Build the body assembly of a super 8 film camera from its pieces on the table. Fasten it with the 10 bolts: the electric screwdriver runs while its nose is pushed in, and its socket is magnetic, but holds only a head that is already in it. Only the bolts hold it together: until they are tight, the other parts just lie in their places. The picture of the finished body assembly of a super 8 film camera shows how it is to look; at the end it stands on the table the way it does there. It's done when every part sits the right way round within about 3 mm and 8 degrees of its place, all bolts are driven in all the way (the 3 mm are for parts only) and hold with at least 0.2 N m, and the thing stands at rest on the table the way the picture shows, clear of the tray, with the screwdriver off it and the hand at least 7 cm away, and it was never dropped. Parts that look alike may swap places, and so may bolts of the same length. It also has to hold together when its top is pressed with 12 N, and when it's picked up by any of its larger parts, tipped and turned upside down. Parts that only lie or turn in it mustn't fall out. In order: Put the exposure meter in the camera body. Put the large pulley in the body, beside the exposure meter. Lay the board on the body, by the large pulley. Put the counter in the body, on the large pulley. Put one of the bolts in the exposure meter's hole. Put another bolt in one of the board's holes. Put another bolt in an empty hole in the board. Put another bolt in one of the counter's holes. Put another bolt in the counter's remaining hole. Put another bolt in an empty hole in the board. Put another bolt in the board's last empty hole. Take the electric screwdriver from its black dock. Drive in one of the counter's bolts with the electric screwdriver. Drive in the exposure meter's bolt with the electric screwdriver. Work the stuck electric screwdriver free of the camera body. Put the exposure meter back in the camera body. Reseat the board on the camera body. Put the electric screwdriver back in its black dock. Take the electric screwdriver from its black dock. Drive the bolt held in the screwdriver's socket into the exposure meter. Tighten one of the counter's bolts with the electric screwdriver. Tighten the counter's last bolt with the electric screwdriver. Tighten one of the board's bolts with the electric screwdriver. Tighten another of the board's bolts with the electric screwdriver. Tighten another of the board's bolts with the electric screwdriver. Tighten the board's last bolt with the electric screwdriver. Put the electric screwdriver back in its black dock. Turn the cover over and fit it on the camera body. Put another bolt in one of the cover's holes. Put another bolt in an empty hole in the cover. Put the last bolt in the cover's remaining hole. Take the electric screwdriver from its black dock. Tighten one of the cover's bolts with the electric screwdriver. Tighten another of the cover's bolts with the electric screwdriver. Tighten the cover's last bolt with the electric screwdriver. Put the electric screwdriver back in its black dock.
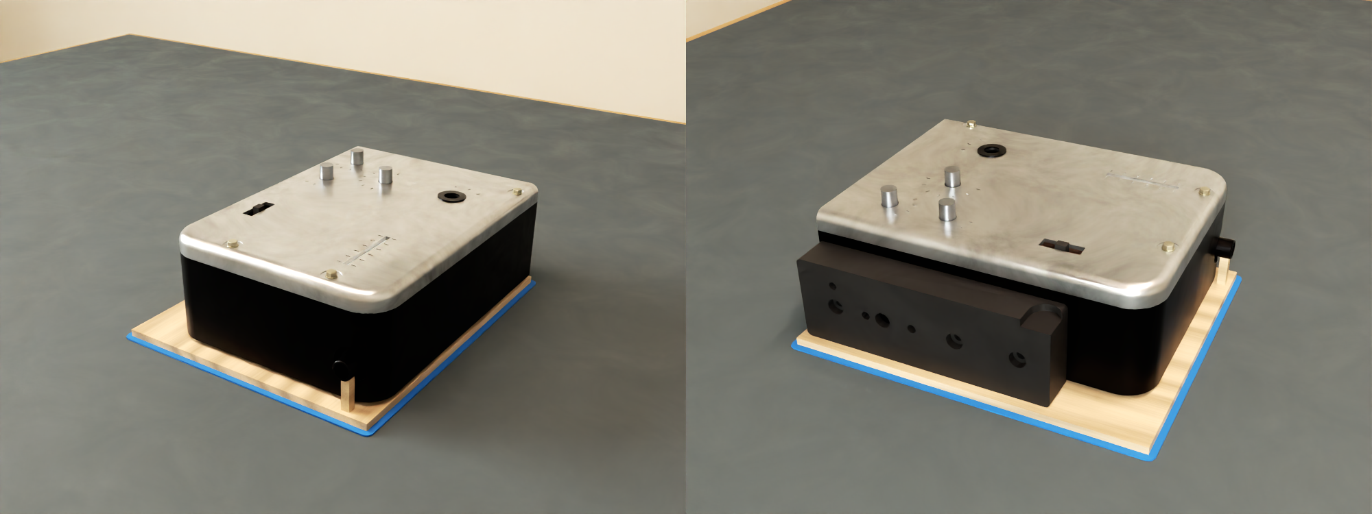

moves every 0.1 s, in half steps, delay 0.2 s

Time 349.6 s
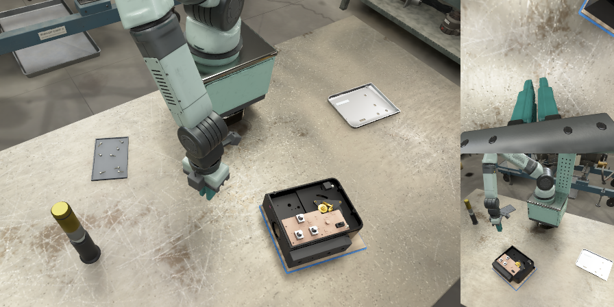C553 R494685357507600502578496437010e461556388

R403506534502544496500
R406506537502544496500e448498549
R408508541502544496500
R409510543502544496500
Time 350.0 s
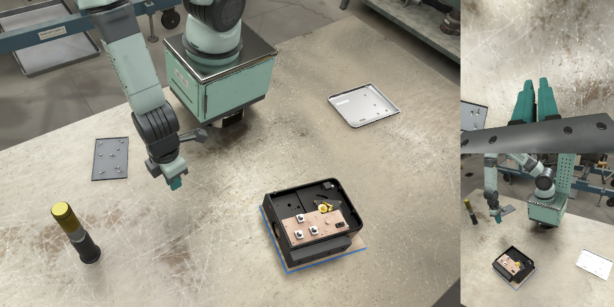C553 R476686363510599501557495418010e451555396

R410510544501544494500
R411510546501546494500
R413512549503548493500
R420512550503546493500
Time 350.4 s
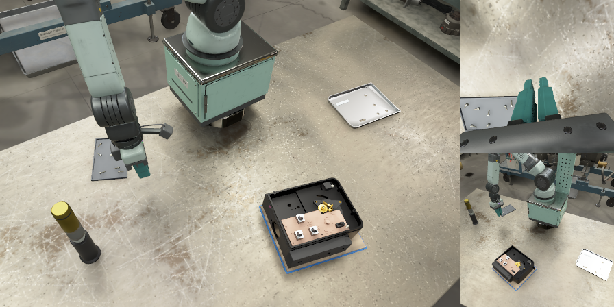C553 R456688372514599498527495404010e439557408

R418512553501548494500e459514570
R422514553501548494500
R426514555502548492500e459526582
R430514555502548492500
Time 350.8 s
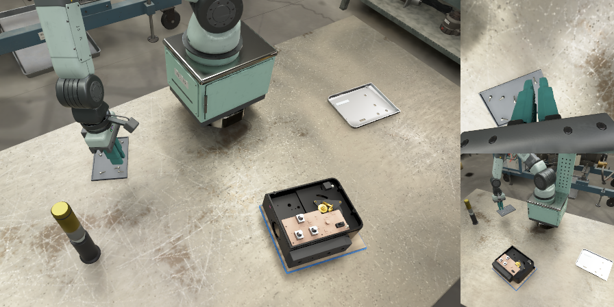C553 R435691385518598493487496401010e426561428

R435514554500546493500e468530586
R446512545501540494500
R462510533501528494500
R478508521501518497500
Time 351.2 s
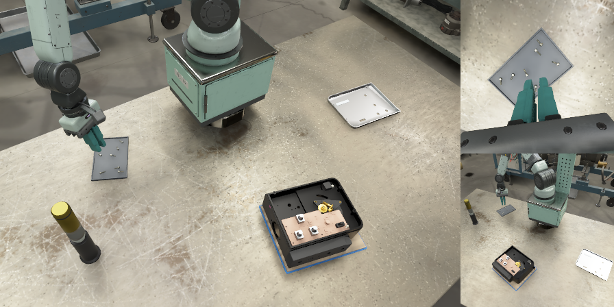C553 R422693396521597488457498410010e420566442

R490508506500508500500
R497508502
R500506500
R500504500
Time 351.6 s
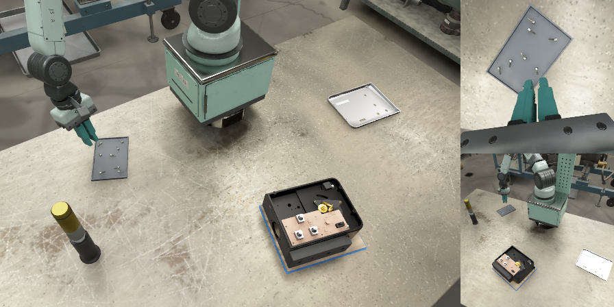C553 R417695400521597486443500417010e418569449

hold
hold
hold
hold
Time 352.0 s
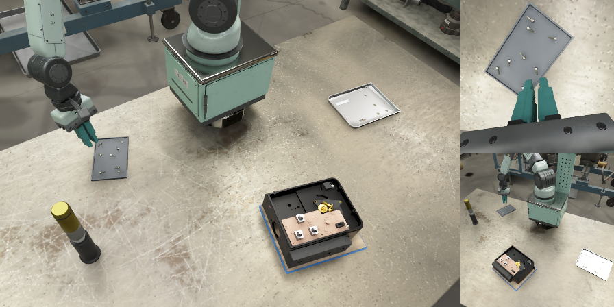C553 R416696400521597486444500417010e417569448

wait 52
R502502499
R505502497
R514506492
R524512482
R530518477
R528524480
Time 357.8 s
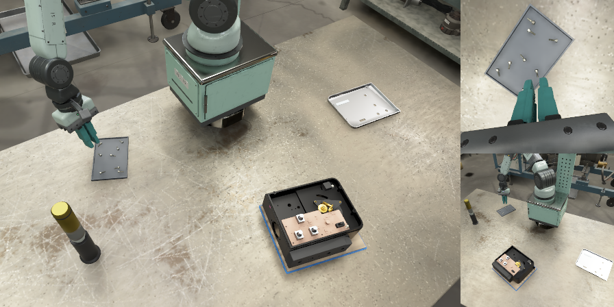C553 R418697400521597486444500417010e417569447

R520526487
R510526494
R502522499
R500516500
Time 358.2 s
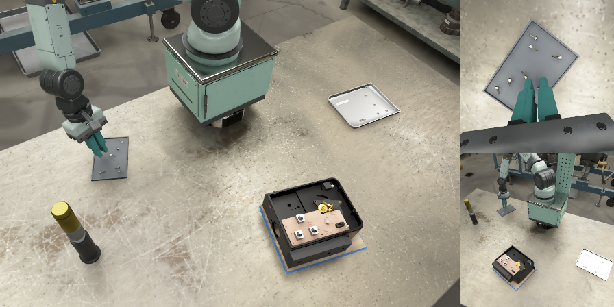C553 R424702396521597486444500417010e417572439

R500510500
hold
hold
hold
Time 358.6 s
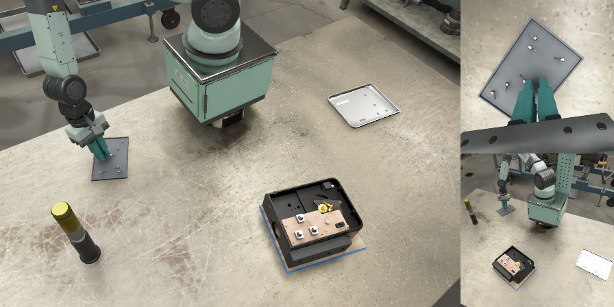C553 R424705395521597486444500417010e416575438

R499500498500500500490
hold
R500500500
hold
hold
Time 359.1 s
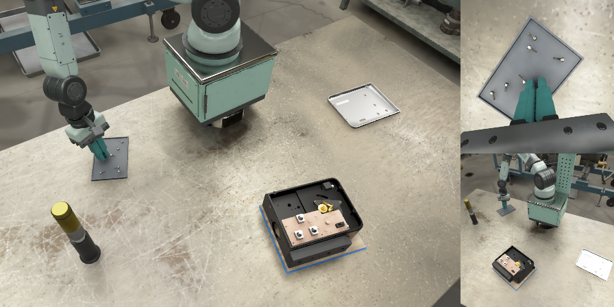C553 R424706395521597486444500417006e416575438

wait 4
Re478536568
hold
hold
hold
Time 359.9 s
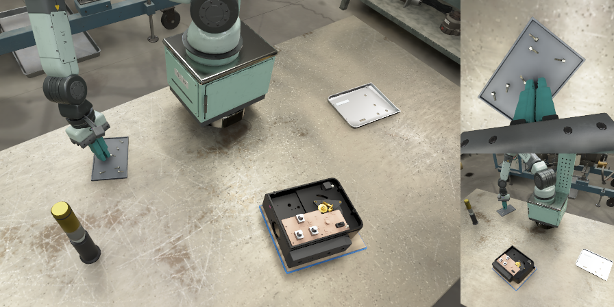C553 R424706396521597486444500417006e414577442

hold
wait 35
R500480500
R500448500
R500428500
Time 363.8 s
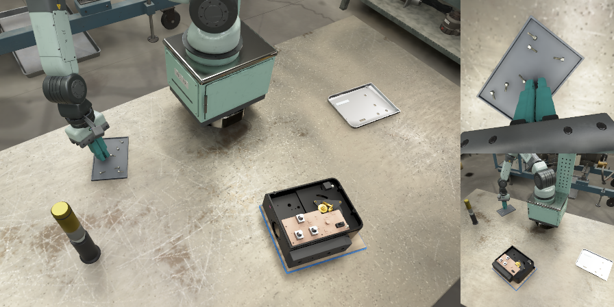C553 R424705395521597486444500417006e413579446

R500424500
R500426500
R500424500
R503424501
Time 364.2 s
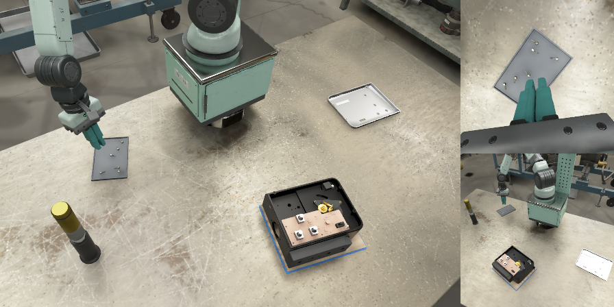C553 R424690395520597486444500417006e417570452

R502424499
R500424500
R498424501
R498422501e538458523
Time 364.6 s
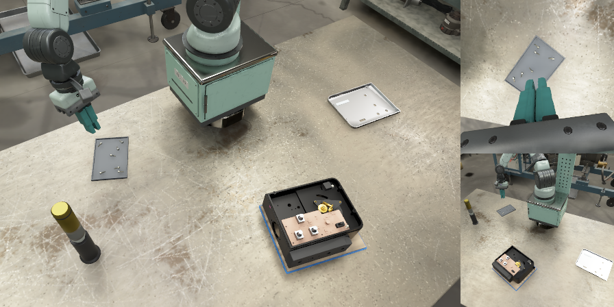C553 R424674395520597486444500417006e424560459

R500424500
R500424500
R497426499
R497422499
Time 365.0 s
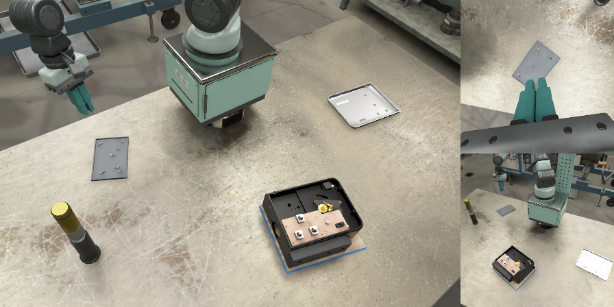C553 R424657396520597486444500417006e432551464

R499422498
R500424500
R503426501
R502426499
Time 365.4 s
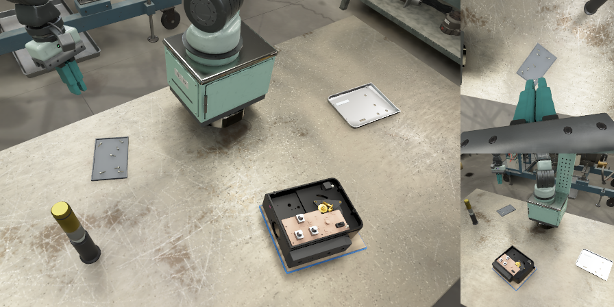C553 R424638396520597486444500417006e442543469

R499424498e516496523
R500444500e501508525
R500476500
R500496500
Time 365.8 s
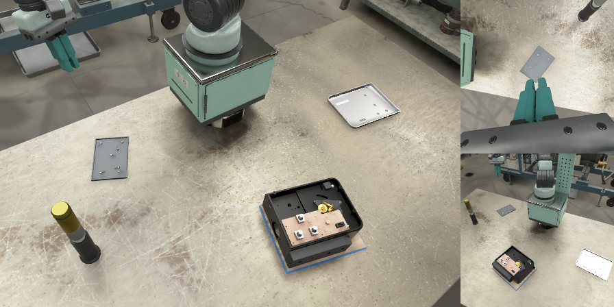C553 R424623395520597486444500417006e446541473

hold
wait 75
R499500498
R497502492497500499500e490508504
R495502477494500501500e477520505
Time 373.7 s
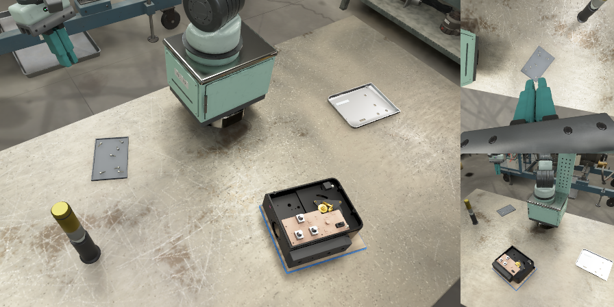C553 R424622395521597486444500417006e446541473

R490506445487502506500e453540503
R486510412477502509500
R486512382469502510500
R486512363465502512500
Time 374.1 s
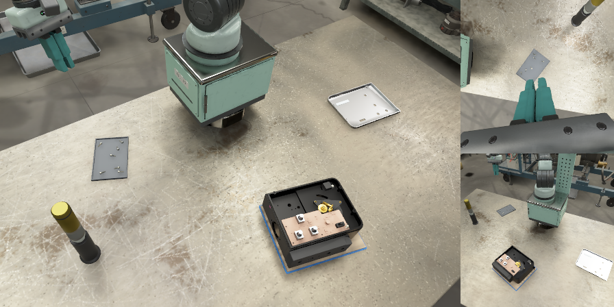C553 R423623390519596481443495418006e441545474

R489510361463502513500
R495510359463502513500
R499508369465502512500
R505508375467502511500
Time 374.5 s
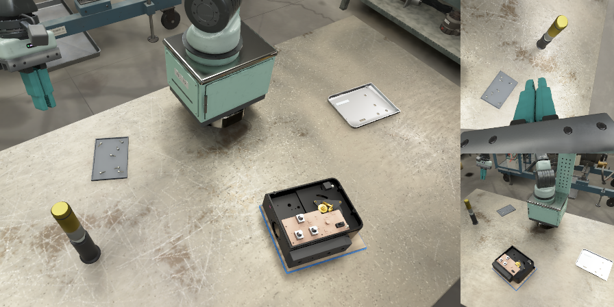C553 R420626362511590459444472422006e431551463

R512506379467502511500
R518506388469502510500
R523506394469500510500
R530504401470498509500
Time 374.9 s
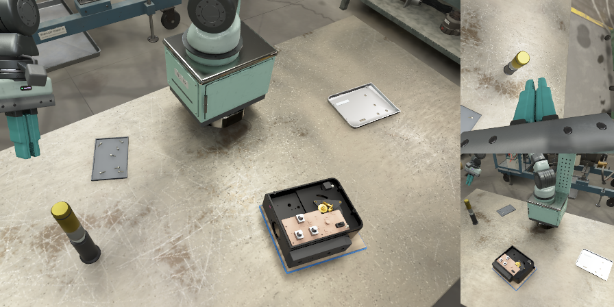C553 R421628335504578438446450433006e427555447

R538502406469498507500
R542502413471498506500
R548500421471496506500e566474405
R552498425470494505500
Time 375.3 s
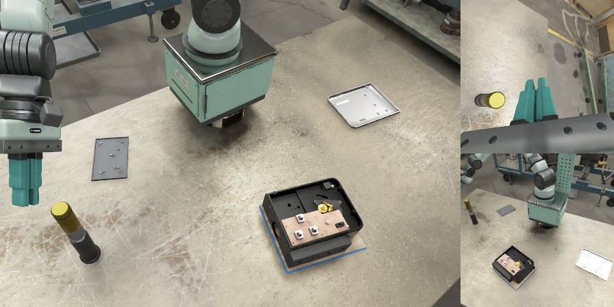C553 R428629313501563422450433445006e432553429

R553500434472492504500
R563502438473490502500
R571502444474490500500
R575500451475488497500
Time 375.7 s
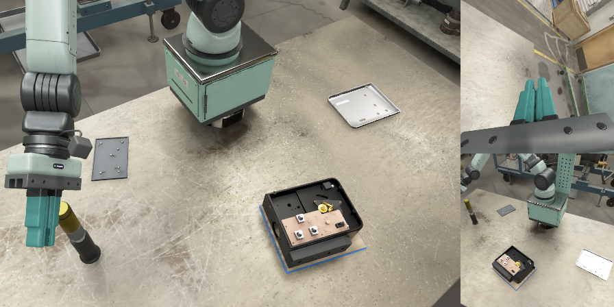C553 R439629297504546411454422458006e443551411

R581502457476484496500e497538457
R582504465478482495500
R586504472479480492500
R591504479480480491500
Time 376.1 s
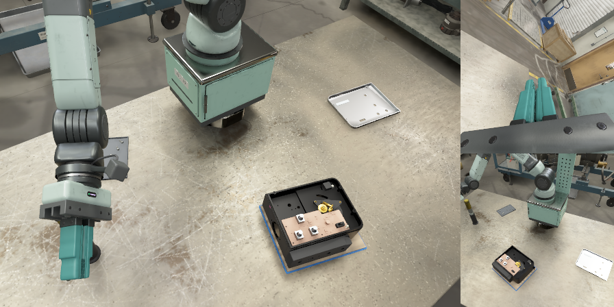C553 R455630286513528405457416469006e445557400

R593506487481478488500e488550470
R590508494483476487500
R590510501485474488500
R595512505487470487500
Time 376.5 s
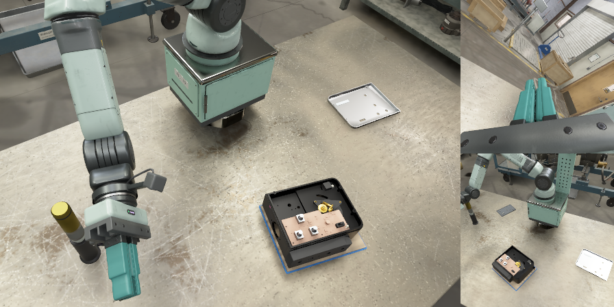C553 R475631281529513405455414475006e444566392

R591514510491470485500e491554475
R593516517492470484500
R587520523497468483500
R586522529499466484500
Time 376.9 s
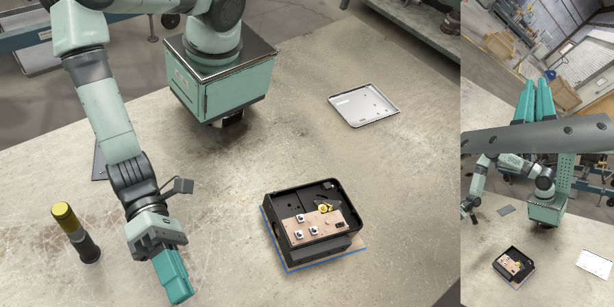C553 R495634281549500413452417473006e442577386

R582524534502466485500e499550479
R578526539504466483500
R571528543508466483500
R570528548511464484500
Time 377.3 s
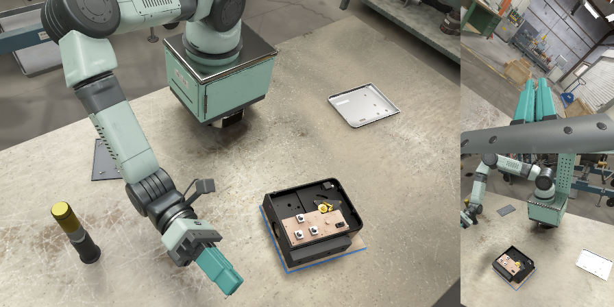C553 R514638288568492427450422462006e443587381

R565530552512464485500
R562534554515464486500
R555534555520464487500
R552534557523462488500
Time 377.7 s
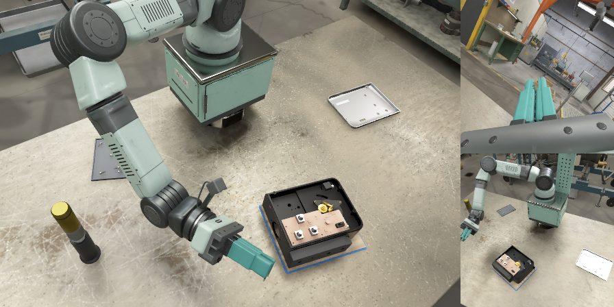C553 R529644298583488446453432444006e446594377

R546534559524462490500
R540538560526464493500
R534536559527464495500
R530536559530464495500
